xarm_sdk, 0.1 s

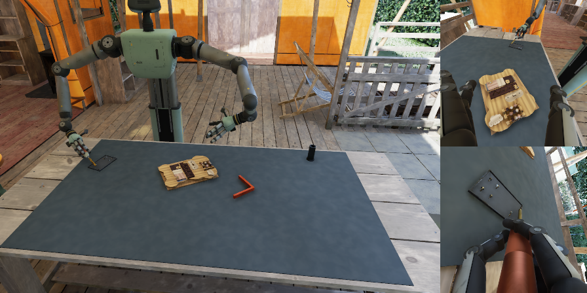R 408 -384 59, 52 68 -52, 66 7 75, 25, tips 0 -13 143, 23 -9 143, 0 30 147, -23 -2 145. L 451 399 272, 0 -91 -42, -100 0 0, 126, tips 0 76 145, 23 -102 130, 0 -74 147, -23 -102 129. Base. Camera 1808 554 987, -85 -6 -52, -7 100 0
right.set_servo_cartesian([408.4, -383.7, 59.1, 124.9, -24.7, 126.6])
right.set_gripper_position(171)
right.move_thumb(0.0, -13.4, 143.0)
right.move_index(23.0, -8.7, 143.2)
right.move_middle(0.0, 29.6, 147.2)
right.move_ring(-23.0, -2.3, 144.8)
left.set_servo_cartesian([451.0, 399.3, 271.9, -179.6, -65.2, -90.5])
left.set_gripper_position(850)
left.move_thumb(0.0, 76.1, 145.4)
left.move_index(23.0, -101.9, 129.9)
left.move_middle(0.0, -73.8, 146.8)
left.move_ring(-23.0, -102.5, 129.0)
base.move(0.0, 0.0, 0.0)

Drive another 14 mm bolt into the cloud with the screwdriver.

right.set_servo_cartesian([416.9, -378.2, 54.3, 125.6, -24.4, 126.6])
right.set_gripper_position(73)
right.move_thumb(0.0, 9.7, 130.9)
right.move_index(23.0, -7.7, 143.2)
right.move_middle(0.0, -3.0, 135.2)
right.move_ring(-23.0, -5.4, 143.5)
left.set_servo_cartesian([451.1, 399.4, 271.8, -179.7, -65.1, -90.5])
left.move_index(23.0, -103.3, 128.3)
base.move(0.0, 0.1, 0.0)
